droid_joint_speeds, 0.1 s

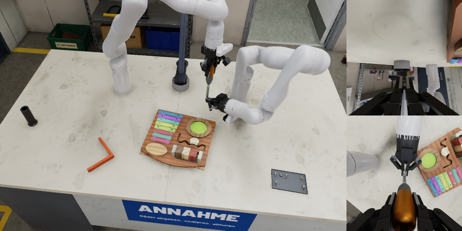R joints 47 36 -53 78 28 79 -50, 171 150 268, 0 1 -100, 76 -65 -1, 34. L joints -22 57 -21 128 -27 53 -15, 186 166 88, -64 -64 -43, 71 -71 0, 4. Camera 1191 87 1103, -65 -7 -75, -11 99 0

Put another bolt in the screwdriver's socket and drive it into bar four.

[-0.02, -0.02, -0.01, 0.01, -0.01, 0.01, 0.01, 1.00, 0.00, 0.00, 0.00, 0.00, 0.00, 0.00, 0.00, 0.79]
